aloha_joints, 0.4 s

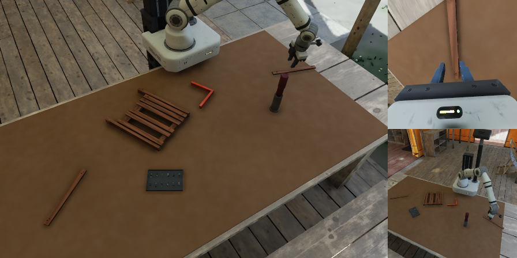R joints -44 51 85 17 51 -36, 451 452 832, -23 9 -97, 90 -35 -25, 36. Torso joints 495. Base. Camera 1200 -693 1849, -51 35 -78, 56 83 1
[-0.773, 0.885, 1.490, 0.297, 0.888, -0.629, 0.33, 0.495, 0.000, 0.000, 0.000]

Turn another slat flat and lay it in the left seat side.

[-0.858, 0.856, 1.574, 0.042, 0.716, -0.376, 0.33, 0.495, 0.000, 0.000, 0.000]
